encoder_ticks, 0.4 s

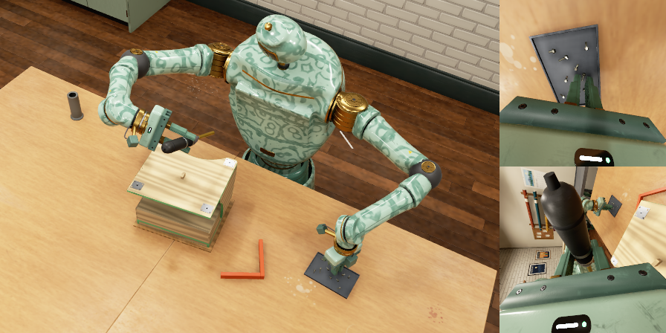R joints 125 35 -94 67 -38 93 -31, 582 -82 384, -24 92 -30, 42 -18 -89, 32. L joints 107 71 -103 104 -123 94 -111, 506 404 19, 1 3 -100, -89 45 0, 10. Torso joints 178. Camera 1436 442 1442, -61 -24 -75, -45 89 8
3474,2452,981,2811,1618,3103,1697,32,3265,2854,880,3228,652,3115,783,10,178

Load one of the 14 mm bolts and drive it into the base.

3475,2452,981,2811,1619,3103,1697,22,3260,2854,880,3228,652,3108,785,10,178
